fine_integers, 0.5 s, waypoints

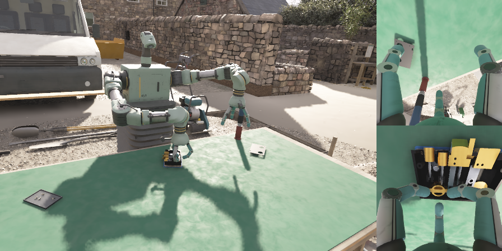R 531 -2 25, 7 2 -100, -57 82 -2, 33, tips 0 -28 133, 22 12 132, -18 10 130. L 540 330 199, -1 0 -100, 0 -100 0, 142, tips 0 82 147, 71 -41 147, -71 -41 147. Base. Camera 1531 -582 650, -80 49 -35, 50 86 7
53099,-171,2484,-9240,29240,22,3309,0,-2830,13295,2167,1244,13192,-1757,1025,13049,53963,32976,19899,31408,41,-91,14210,0,8200,14657,7110,-4103,14653,-7109,-4103,14653,0,0,0

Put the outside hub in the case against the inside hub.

53155,-144,2447,-9243,29234,19,3938,0,-3164,13317,2566,1455,13229,-2227,1304,13101,53969,32972,19899,31439,42,-83,14210,0,8202,14656,7110,-4104,14653,-7109,-4103,14653,1,4,-2
